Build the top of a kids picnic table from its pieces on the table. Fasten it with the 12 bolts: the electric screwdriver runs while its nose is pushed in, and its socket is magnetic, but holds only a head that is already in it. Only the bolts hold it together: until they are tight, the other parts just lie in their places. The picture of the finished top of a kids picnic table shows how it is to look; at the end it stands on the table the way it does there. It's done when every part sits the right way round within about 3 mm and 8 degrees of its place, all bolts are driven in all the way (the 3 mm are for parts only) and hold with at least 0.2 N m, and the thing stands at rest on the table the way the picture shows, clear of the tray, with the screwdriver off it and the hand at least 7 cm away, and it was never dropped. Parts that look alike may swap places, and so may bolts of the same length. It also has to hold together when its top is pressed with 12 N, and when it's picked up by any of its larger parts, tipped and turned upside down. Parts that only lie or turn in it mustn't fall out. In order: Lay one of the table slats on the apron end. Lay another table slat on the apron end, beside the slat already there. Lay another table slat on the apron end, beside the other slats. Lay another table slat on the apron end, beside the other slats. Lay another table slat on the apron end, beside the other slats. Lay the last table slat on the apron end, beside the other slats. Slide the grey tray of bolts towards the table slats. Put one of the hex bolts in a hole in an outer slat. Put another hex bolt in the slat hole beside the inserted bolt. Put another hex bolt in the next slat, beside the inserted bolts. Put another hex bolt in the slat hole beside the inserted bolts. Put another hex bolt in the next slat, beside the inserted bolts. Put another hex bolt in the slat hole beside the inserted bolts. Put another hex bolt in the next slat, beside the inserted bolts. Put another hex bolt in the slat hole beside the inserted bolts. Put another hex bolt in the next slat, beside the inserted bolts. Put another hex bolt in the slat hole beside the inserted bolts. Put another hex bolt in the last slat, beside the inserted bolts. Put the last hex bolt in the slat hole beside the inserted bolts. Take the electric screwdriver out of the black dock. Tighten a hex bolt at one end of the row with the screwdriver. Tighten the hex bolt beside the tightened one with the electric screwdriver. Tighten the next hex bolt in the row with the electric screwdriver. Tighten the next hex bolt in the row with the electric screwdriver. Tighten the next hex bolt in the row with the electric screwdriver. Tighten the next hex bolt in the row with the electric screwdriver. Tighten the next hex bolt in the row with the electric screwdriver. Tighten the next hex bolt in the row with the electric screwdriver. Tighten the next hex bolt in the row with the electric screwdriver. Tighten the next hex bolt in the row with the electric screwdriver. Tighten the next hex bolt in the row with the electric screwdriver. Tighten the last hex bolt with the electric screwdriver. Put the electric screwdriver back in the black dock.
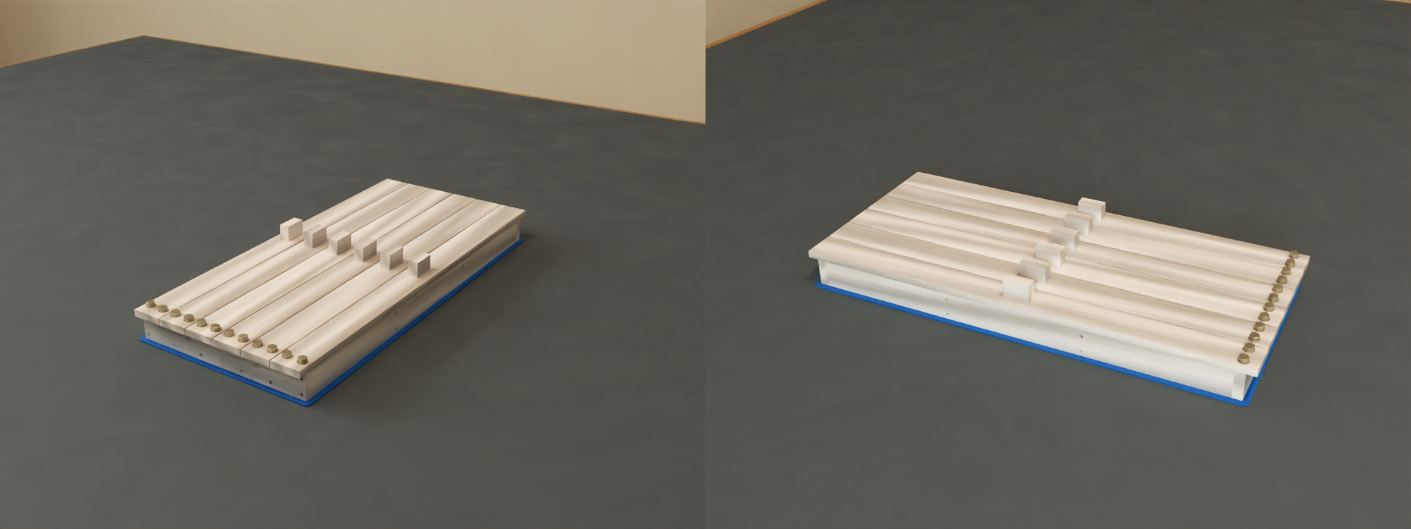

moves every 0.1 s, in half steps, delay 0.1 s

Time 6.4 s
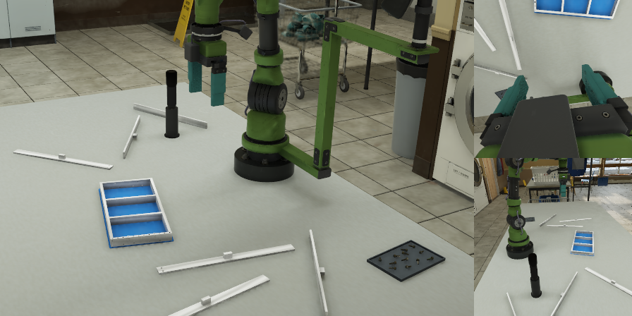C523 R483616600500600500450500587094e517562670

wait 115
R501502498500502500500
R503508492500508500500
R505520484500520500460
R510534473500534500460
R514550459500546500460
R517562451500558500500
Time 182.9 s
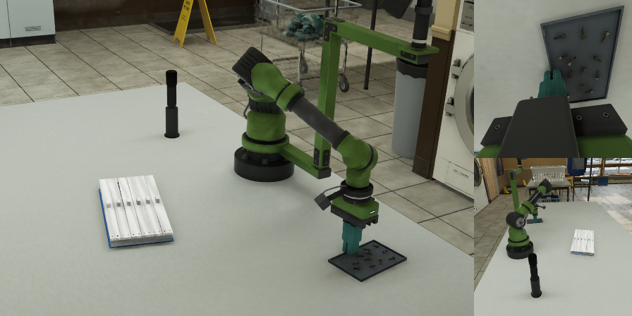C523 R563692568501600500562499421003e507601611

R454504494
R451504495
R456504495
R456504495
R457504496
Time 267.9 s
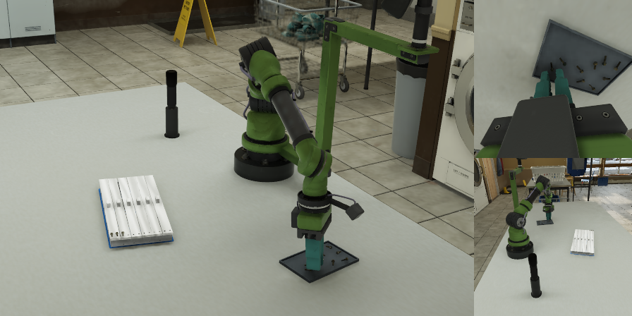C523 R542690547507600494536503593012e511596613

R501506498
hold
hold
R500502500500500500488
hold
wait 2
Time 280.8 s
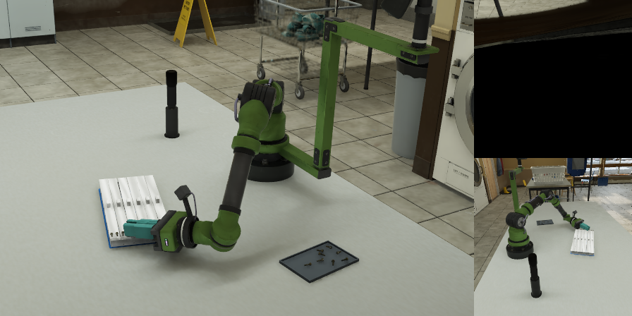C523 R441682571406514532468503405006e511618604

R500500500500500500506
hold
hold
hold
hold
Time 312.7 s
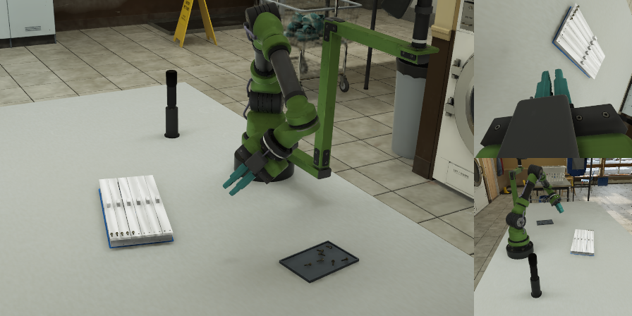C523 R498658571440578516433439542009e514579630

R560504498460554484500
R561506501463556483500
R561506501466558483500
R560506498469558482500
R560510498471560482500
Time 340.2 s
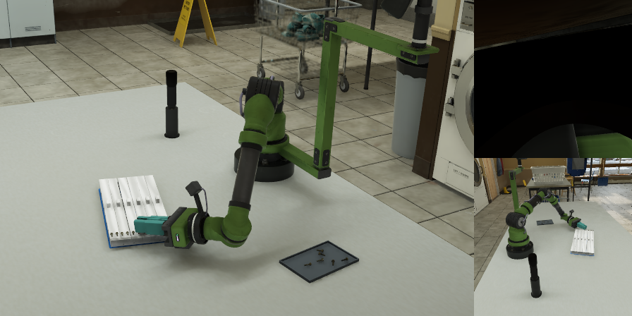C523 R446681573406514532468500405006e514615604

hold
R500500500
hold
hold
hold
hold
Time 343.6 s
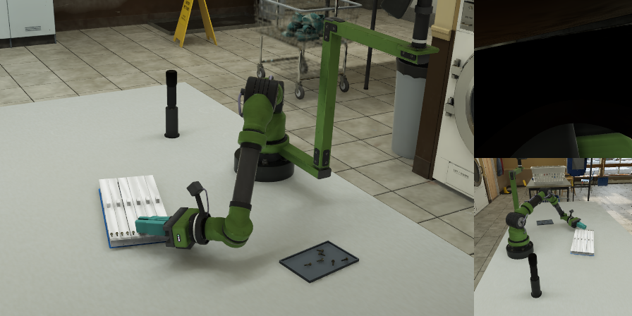C523 R447681572406514532468500405006e513615604

hold
hold
hold
hold
hold
hold
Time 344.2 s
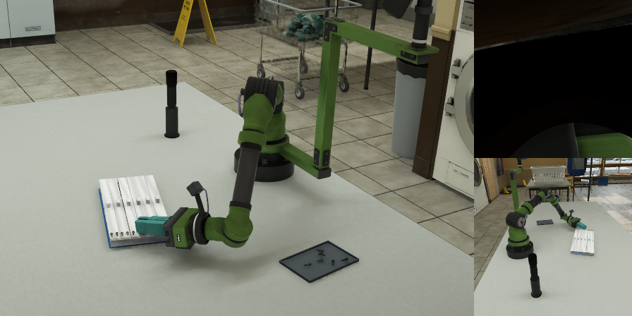C523 R447681572406514532468500405006e513615604

hold
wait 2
R500498500
R498496499
R498496499
hold
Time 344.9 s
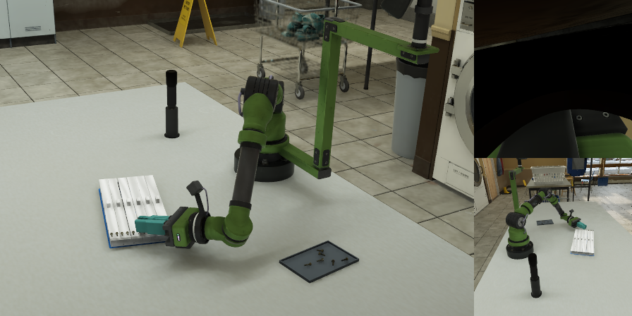C523 R447680572406514532468500405006e513614604

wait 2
R497502501
hold
R500502500
hold
R500504500
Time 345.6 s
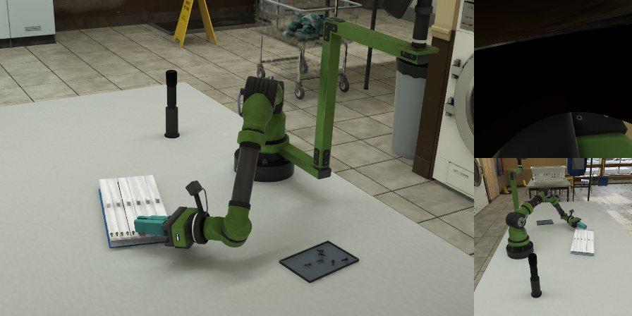C523 R446681572406514532468500405006e513615604

R500504500
R500504500
hold
R500504500
R500504500
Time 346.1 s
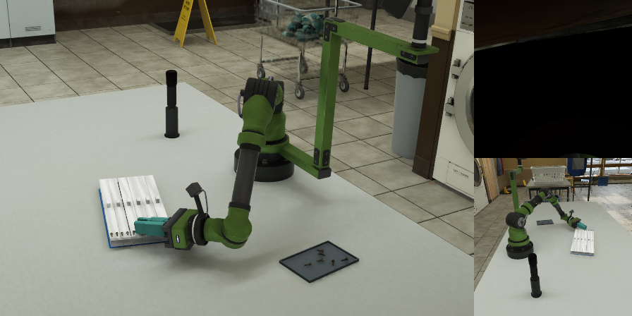C523 R446682572406514532468500405006e513615604

R499504502
hold
R500500500
hold
hold
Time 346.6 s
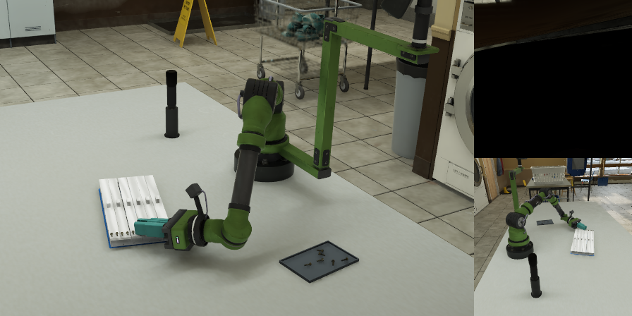C523 R446682573406514532468500405006e513616604

hold
hold
hold
hold
hold
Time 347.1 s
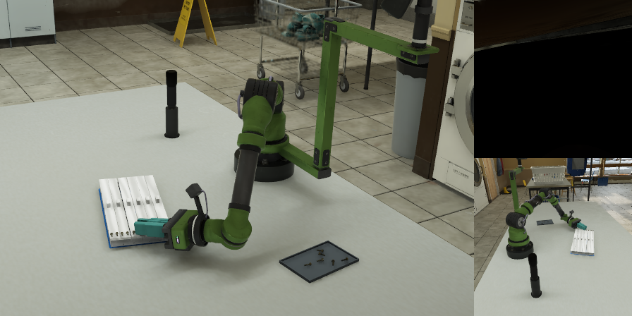C523 R446682573406514532468500405006e513616604

hold
hold
R500500500500500500514
R500500500500500500506
hold
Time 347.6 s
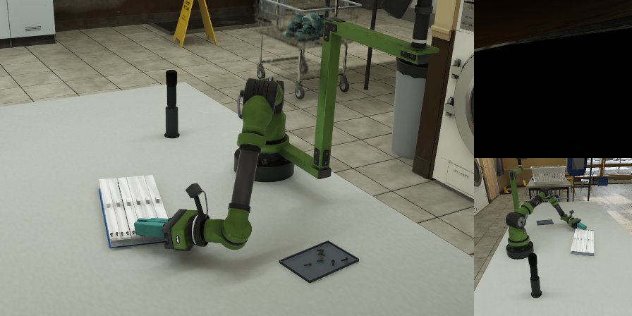C523 R446682572406514532468500405006e513616604

hold
hold
hold
hold
hold
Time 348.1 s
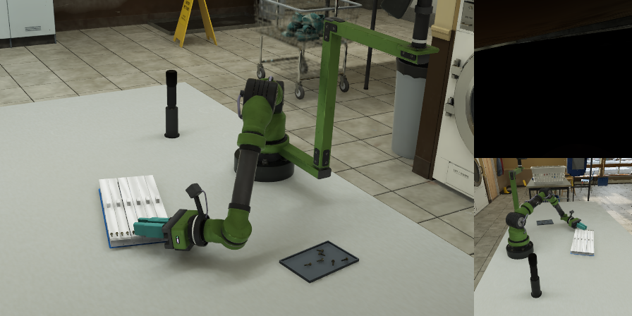C523 R446682572406514532468500405012e513616604

hold
hold
hold
hold
hold
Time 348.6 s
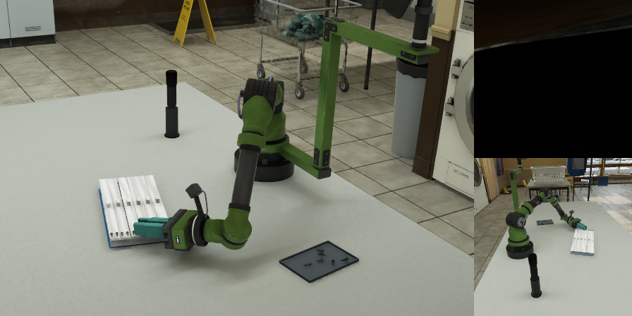C523 R446682572406514532468500405012e513616604

hold
hold
hold
hold
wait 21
R506496499
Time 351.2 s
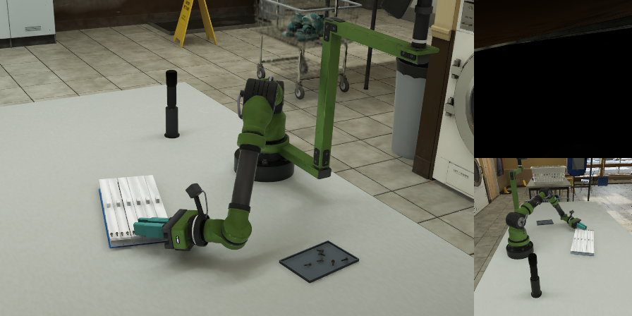C523 R446682572406514532468500405012e513616604

R511490498
R519478496497502498500
R529468492492502497503e505470510
R541468491479504496500
R553470491467506493500e499454521
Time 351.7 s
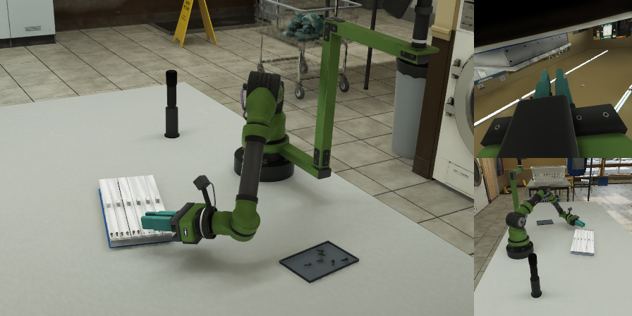C523 R452677571407518532467496406012e514612605

R568478491453510489500e489452524
R575488491443516485495
R579494489440522486500
R580498490440524486500
R582498491441528484505
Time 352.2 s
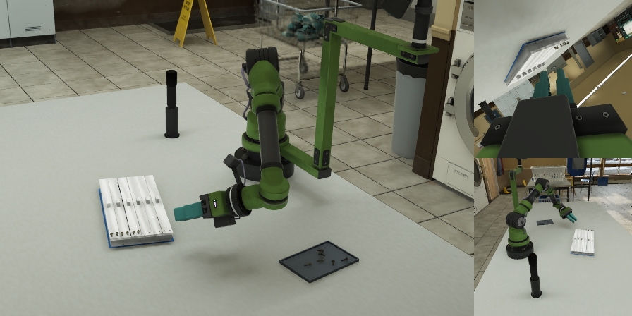C523 R474672568417547529449454428010e514598613

R582498491443532482514
R585500490445534482500
R585502490448536481491
R583502489449540479500
R583502489452544479500
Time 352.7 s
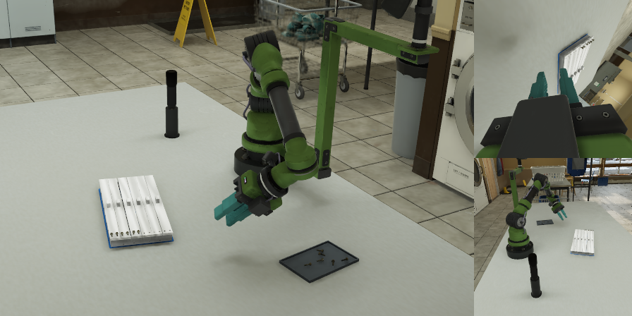C523 R497672566436574522423440479024e513591617

R583504489455546478500
R584506487458548476500
R586508488461550475500
R587506489464552475500
R587506489470554473500
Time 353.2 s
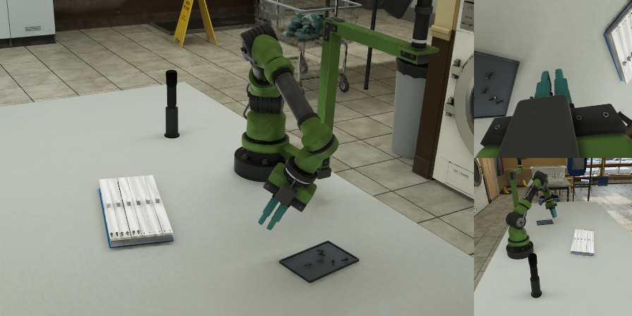C523 R521674563464592512416462538010e512589620

R586508488472554473500e490502501
R586510488475556472500
R586510488479556470500
R586512488482556469500
R581512488484554469500
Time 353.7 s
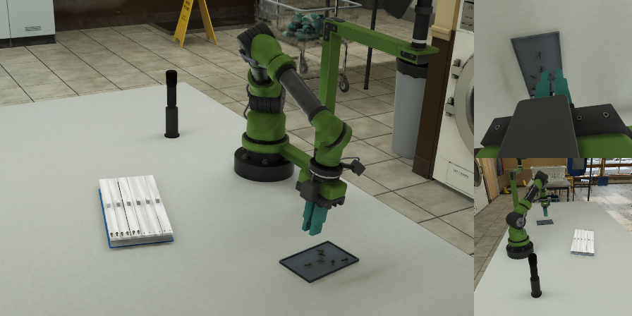C523 R546676560494600502443495582010e510589619

R569514489489546472500
R552518493495536478500
R534516495497522486500
R515512498498510492500
R506508499499504497500
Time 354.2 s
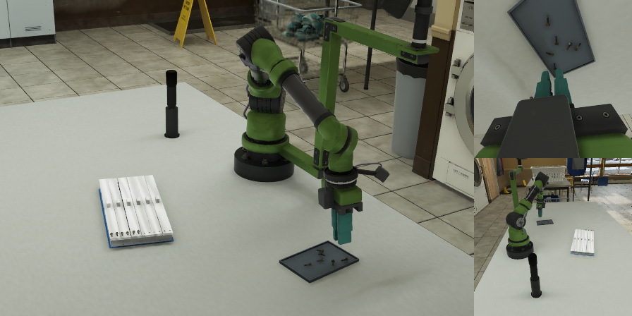C523 R558680558511599496469507595010e510591618

hold
hold
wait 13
R502502501
R505508503e493508496
R511518505499498497500
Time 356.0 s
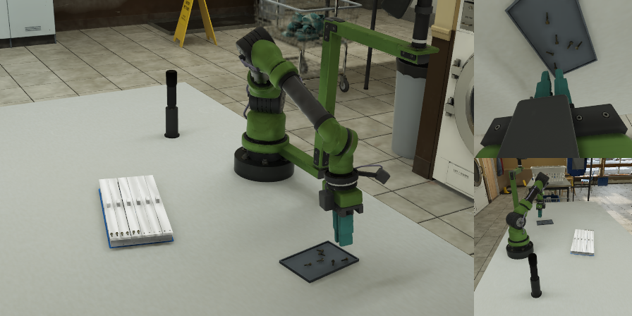C523 R559681558512599496470508595010e509592617

R517532506
R523540508499498497500
R519536507
R510528504498500499500
R504518500
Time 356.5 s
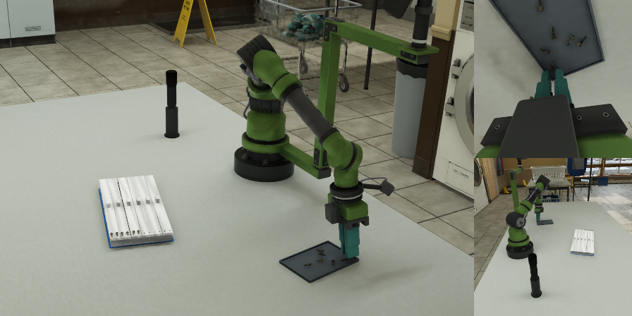C523 R563690560514599496469508595010e511595614

R503510499
hold
R500502500500500500489
hold
hold
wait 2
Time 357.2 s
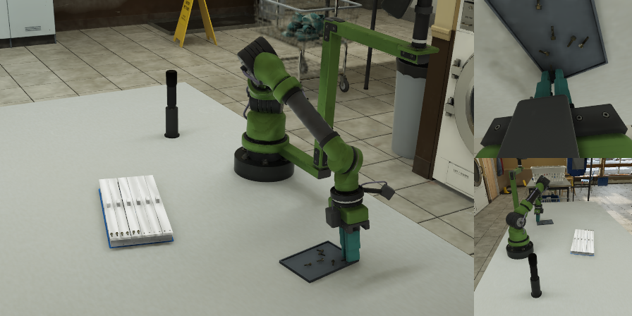C523 R563691560514599496469509595006e511596614

hold
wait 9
R500502500500500500514
R500502500500500500504
hold
R500504500
